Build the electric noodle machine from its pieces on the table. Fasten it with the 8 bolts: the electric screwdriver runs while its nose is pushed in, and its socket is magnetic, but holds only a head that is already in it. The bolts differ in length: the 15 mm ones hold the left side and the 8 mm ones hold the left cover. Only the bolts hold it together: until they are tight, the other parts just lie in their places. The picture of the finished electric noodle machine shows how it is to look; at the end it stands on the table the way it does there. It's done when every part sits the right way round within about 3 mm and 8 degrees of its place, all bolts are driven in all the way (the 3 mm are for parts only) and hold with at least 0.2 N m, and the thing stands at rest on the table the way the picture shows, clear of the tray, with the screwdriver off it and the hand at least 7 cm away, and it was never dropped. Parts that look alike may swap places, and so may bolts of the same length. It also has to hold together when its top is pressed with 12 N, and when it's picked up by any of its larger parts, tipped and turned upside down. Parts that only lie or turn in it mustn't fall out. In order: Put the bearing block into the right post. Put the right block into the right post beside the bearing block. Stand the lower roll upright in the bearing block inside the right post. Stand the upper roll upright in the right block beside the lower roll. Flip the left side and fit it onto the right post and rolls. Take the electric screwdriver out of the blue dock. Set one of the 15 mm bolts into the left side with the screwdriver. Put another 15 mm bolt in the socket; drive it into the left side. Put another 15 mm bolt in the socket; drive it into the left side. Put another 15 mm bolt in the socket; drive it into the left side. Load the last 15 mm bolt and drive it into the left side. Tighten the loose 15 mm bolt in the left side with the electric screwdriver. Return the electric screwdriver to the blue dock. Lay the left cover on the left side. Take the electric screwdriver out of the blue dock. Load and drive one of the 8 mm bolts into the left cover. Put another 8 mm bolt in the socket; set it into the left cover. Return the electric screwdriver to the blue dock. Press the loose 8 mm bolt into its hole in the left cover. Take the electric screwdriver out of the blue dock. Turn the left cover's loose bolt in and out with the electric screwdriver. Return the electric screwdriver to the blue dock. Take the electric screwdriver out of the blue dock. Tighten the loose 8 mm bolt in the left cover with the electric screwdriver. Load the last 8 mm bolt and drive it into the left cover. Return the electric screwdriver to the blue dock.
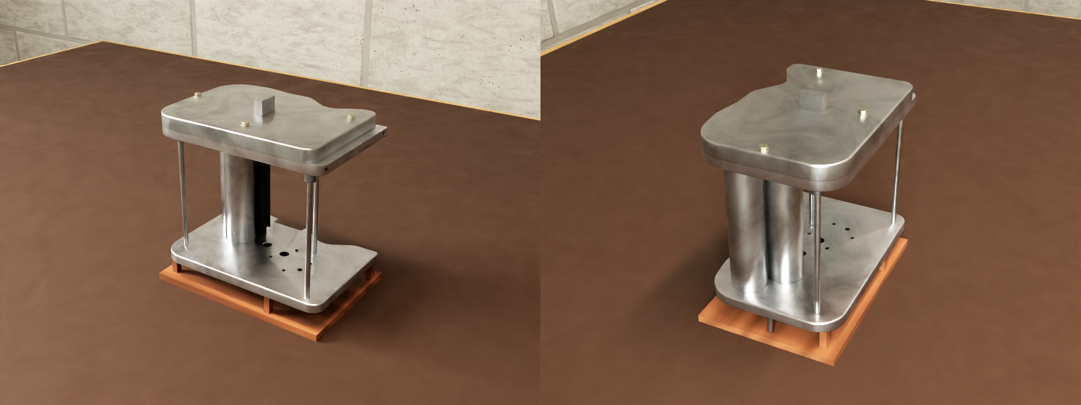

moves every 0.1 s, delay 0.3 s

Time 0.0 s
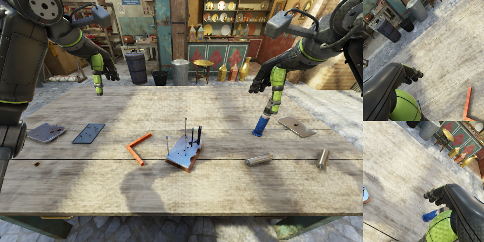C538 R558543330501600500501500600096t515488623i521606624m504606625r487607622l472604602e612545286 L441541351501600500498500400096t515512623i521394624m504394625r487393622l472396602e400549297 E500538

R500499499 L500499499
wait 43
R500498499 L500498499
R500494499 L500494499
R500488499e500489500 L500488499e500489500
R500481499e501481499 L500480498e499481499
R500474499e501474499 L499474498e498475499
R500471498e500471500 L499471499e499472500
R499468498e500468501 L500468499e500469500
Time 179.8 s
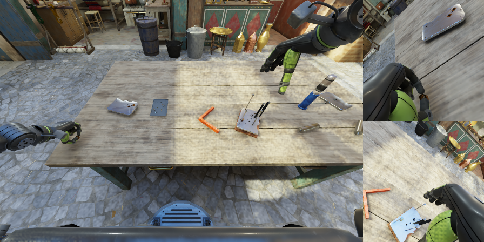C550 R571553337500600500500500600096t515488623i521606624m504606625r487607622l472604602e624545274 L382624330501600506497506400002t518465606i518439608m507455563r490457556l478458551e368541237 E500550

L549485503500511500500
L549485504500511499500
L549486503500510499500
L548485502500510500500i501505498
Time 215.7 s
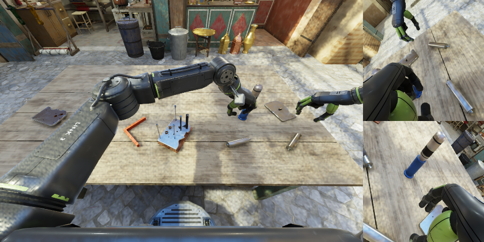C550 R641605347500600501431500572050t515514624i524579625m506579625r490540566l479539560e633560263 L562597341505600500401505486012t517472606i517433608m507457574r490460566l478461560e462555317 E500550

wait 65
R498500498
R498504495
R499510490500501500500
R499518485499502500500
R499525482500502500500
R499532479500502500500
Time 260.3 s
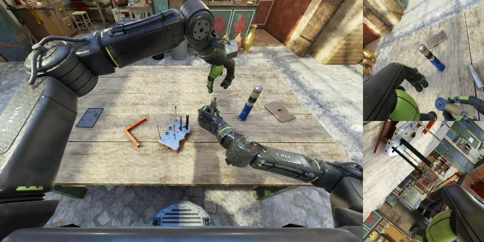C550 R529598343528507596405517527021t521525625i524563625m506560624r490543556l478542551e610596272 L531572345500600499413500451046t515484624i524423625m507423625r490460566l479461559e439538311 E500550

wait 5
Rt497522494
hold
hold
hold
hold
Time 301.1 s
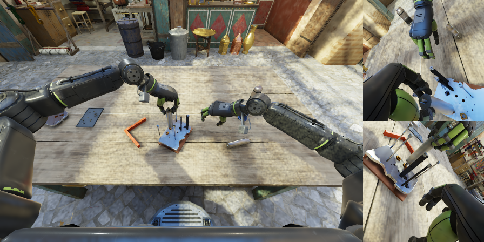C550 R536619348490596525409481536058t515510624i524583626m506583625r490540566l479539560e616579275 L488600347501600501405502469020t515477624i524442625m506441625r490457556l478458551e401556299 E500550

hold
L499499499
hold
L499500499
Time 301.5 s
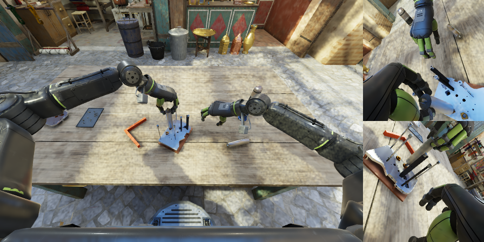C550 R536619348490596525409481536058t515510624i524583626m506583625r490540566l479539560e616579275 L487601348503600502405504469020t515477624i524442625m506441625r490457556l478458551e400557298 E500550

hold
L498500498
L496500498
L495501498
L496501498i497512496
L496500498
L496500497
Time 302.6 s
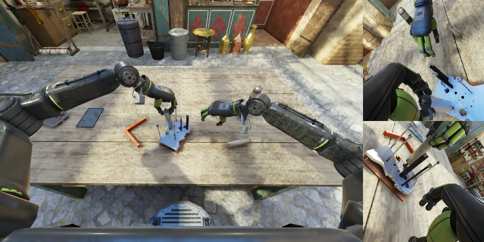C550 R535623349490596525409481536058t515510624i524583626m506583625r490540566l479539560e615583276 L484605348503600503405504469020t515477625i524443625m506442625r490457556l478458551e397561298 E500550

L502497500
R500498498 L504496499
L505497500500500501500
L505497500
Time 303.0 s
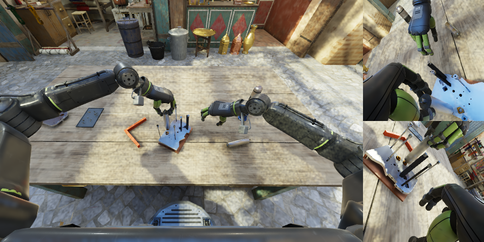C550 R536619348490596525409482536058t515510624i524583626m506583625r490540566l479539560e616579276 L484602347503600502405503469020t515476624i524442626m506441625r490457556l478458551e398558296 E500550

L505497501500500501500
L505498501500500501500
hold
hold
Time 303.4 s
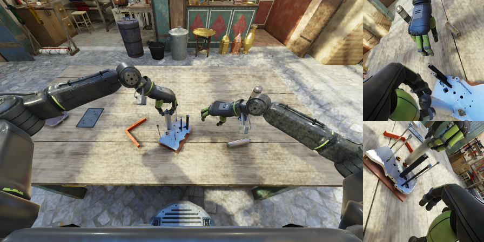C550 R536619348490596525409481536058t515510624i524583626m506583625r490540566l479539560e616579275 L486602347502600502405502469020t515476624i524442626m506441625r490457556l478458551e400557298 E500550

L500498499
hold
hold
hold
hold
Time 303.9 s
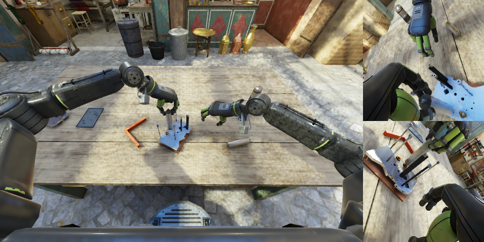C550 R536619348490596525409481536058t515510624i524583626m506583625r490540566l479539560e616579275 L488603348501600501405501469020t515476624i524442626m506441625r490457556l478458551e401557299 E500550

hold
hold
hold
hold
hold
hold
Lt501475492
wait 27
Li497513494
hold
Li498513495
Li498512495
hold
Li497513495
hold
hold
hold
Li499513495
hold
Li498513495
hold
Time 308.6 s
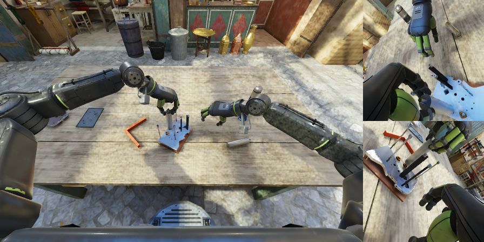C550 R536619348490596525409481536058t515510624i524583626m506583625r490540566l479539560e616579275 L488603348501600501405501469020t515476624i522442626m506441625r490457556l478458551e401557299 E500550

hold
hold
hold
hold
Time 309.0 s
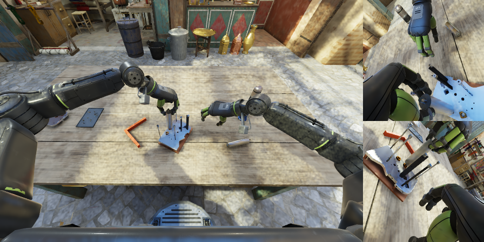C550 R536619348490596525409481536058t515510624i524583626m506583625r490540566l479539560e616579275 L488603348501600501405501469020t515476624i524442625m506441625r490457556l478458551e401557299 E500550

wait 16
L501497500
L502497501500499500500
L504497502500497499500
L506498502501495499500
L509498503501494499500
L510498504501494499500
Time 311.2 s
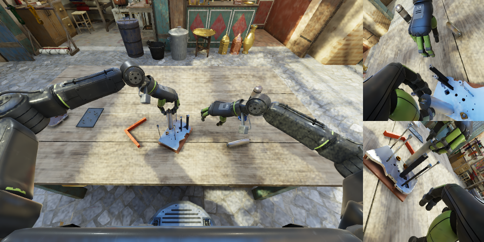C550 R536619348490596525409481536058t515510624i524583626m506583625r490540566l479539560e616579275 L488603348501600501405501468020t515476624i523442625m506441625r490457556l478458551e402557299 E500550

L512498506501493499500t501475493
L512498506501492499500
L512498505501491499500
L512498505501491500500
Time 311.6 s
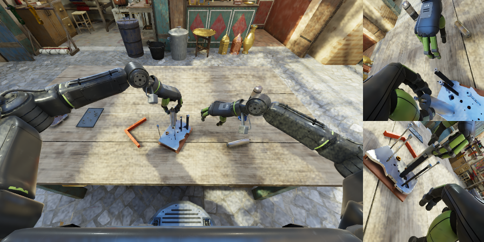C550 R536619348490596525409481536058t515510624i524583626m506583625r490540566l479539560e616579275 L492603350502600502408503460020t515476624i523442626m506441626r490457556l478458551e404557301 E500550

L511498505500491500500
L511498504500491500500
L511499502501492500500
L511499501501492500500
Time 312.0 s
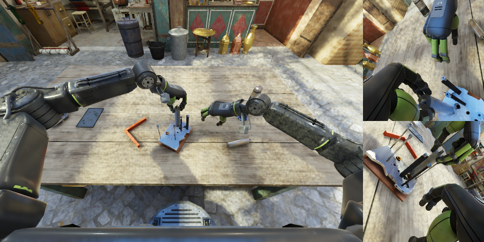C550 R536619348490596525409481536058t515510624i524583626m506583625r490540566l479539560e616579275 L498603353502600503414504448020t514477624i523442625m506441626r490457556l478458551e408556303 E500550

L511499500500492500500
L510499499500493499500
L509499498501495499500t503475493
L508499497501496500500
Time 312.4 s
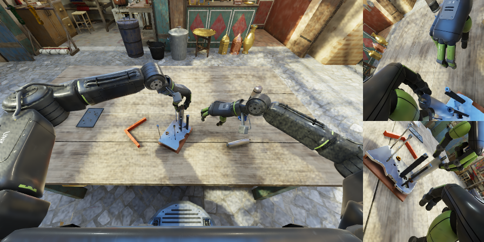C550 R535623348490596525409481536058t515510624i524583626m506583625r490540566l479539560e615583276 L501607355501600503422503438020t514476624i523442625m506441626r490457556l478458551e412559306 E500550

L506499496
L505499496500499499500e504498502
Re500501501 L503499497
L501498497
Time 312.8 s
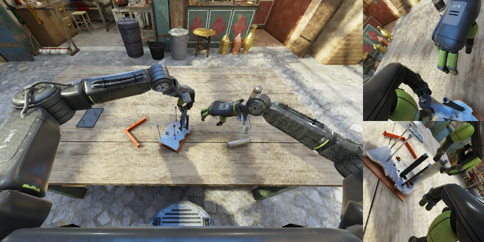C550 R535623348490596525409481536058t515510624i524583626m506583625r490540566l479539560e615583276 L505607354501600504426503432020t514476624i523442625m506441626r490457556l478458551e416559308 E500550

L500498498
L499499498
hold
hold
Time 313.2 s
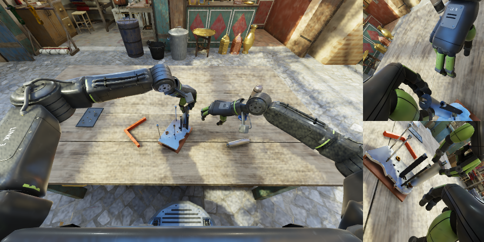C550 R535622348490596525409481536058t515510624i524583626m506583625r490540566l479539560e615583276 L507606354502600504427504432020t514476624i523442625m506441626r490457556l478458551e416557308 E500550

Lt503475493
hold
hold
hold
Lt503475493
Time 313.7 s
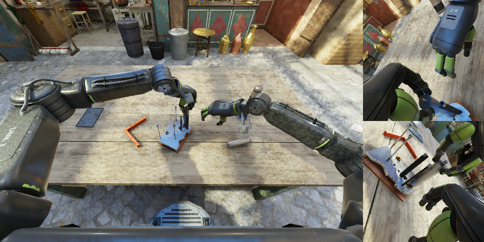C550 R535622348490596525409481536058t515510624i524583626m506583625r490540566l479539560e615583276 L506606354502600504427504432020t514477624i523442625m506441626r490457556l478458551e416557308 E500550

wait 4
Lt504475492
hold
hold
Lt502475493
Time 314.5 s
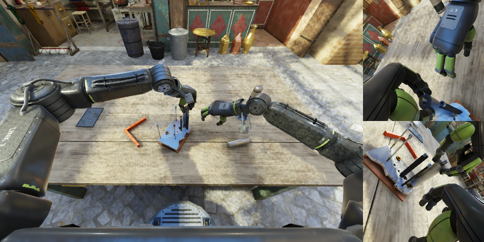C550 R535622348490596525409481536058t515510624i524583626m506583625r490540566l479539560e615583276 L506606354502600504427504432020t514477624i523442625m506441625r490457556l478458551e416557308 E500550

hold
hold
hold
hold
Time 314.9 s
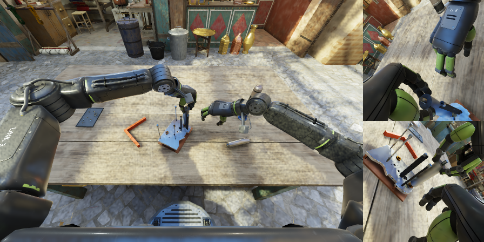C550 R535622348490596525409481536058t515510624i524583626m506583625r490540566l479539560e615583276 L506606354502600504427504432020t515476624i523442626m506441625r490457556l478458551e416557308 E500550

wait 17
Lt501475492
hold
hold
hold
Lt502475493
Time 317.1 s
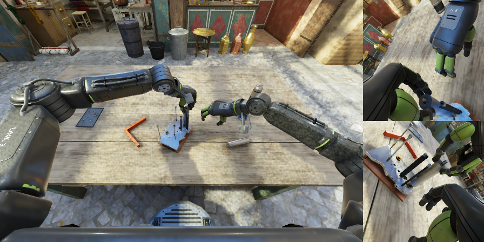C550 R535622348490596525409481536058t515510624i524583626m506583625r490540566l479539560e615583276 L506606354502600504427504432020t515477624i523442625m506441625r490457556l478458551e416557308 E500550

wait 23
Lt503475492
hold
hold
hold
Lt502475493
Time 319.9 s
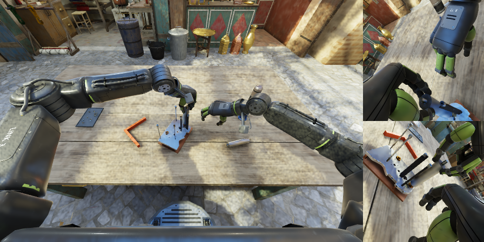C550 R535622348490596525409481536058t515510624i524583626m506583625r490540566l479539560e615583276 L506606354502600504427504432020t514477624i523442625m506441625r490457556l478458551e416557308 E500550

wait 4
L499498499
L499497499
L499496499
hold
L500496499
hold
hold
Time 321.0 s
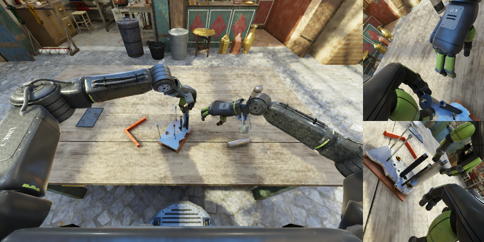C550 R535622348490596525409481536058t515510624i524583626m506583625r490540566l479539560e615583276 L506606354502600503427504432020t515477624i523442625m506441625r490457556l478458551e416557308 E500550

hold
hold
hold
hold
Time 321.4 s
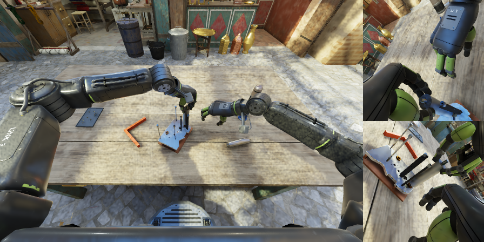C550 R535622348490596525409481536058t515510624i524583626m506583625r490540566l479539560e615583276 L506606353502600503427504432020t515477624i523442625m506441625r490457556l478458551e416557308 E500550

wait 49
Lt501475493
hold
hold
hold
hold
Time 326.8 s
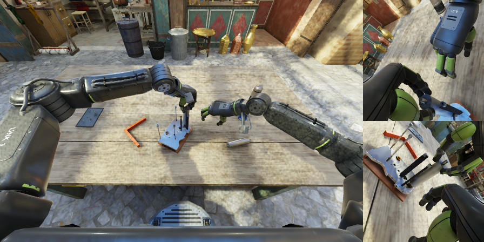C550 R535622348490596525409481536058t515510624i524583626m506583625r490540566l479539560e615583276 L506606354502600504427504432020t514477624i523442625m506441625r490457556l478458551e416557308 E500550

hold
hold
Lt502475492
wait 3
Lt502475493
hold
hold
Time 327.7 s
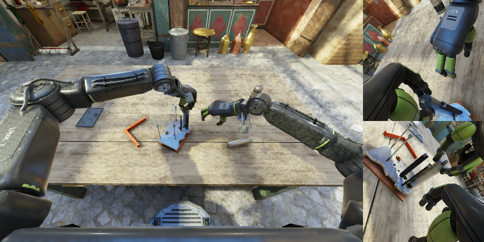C550 R535622348490596525409481536058t515510624i524583626m506583625r490540566l479539560e615583276 L506606354502600504427504432020t514477624i523442625m506441626r490457556l478458551e416557308 E500550

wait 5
L498497500500498500500
L497497501499493497500
L497497502498490496500
L498497500499493497500
L500497499500498499500
L500497497t503475492
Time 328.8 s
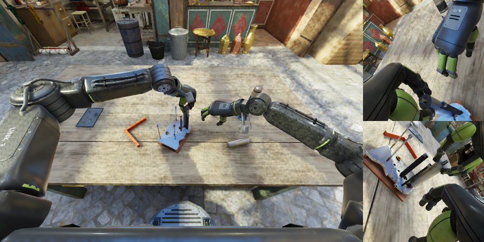C550 R535622348490596525409481536058t515510624i524583626m506583625r490540566l479539560e615583276 L506606354504600503430505429020t514477624i523442625m506441625r490457556l478458551e416558308 E500550

L501498497
hold
hold
hold
